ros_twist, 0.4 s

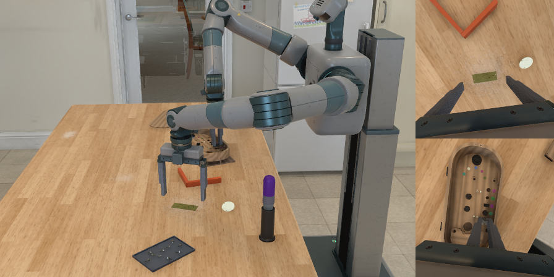R 472 -113 811, -4 -15 -99, -94 -33 9, 17. L 603 337 812, -1 0 -100, -94 33 1, 125. Base. Camera 562 1777 1562, -3 -93 -36, -100 3 -1

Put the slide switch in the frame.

right_twist: {linear: {x: -0.001, y: -0.002, z: -0.009}, angular: {x: -0.01, y: -0.03, z: 0.00}}
right_gripper: {position: 0.011}
left_twist: {linear: {x: 0.000, y: 0.000, z: 0.000}, angular: {x: 0.00, y: 0.00, z: 0.00}}
left_gripper: {position: 0.125}
cmd_vel: {linear: {x: 0.000, y: 0.000}, angular: {z: 0.000}}
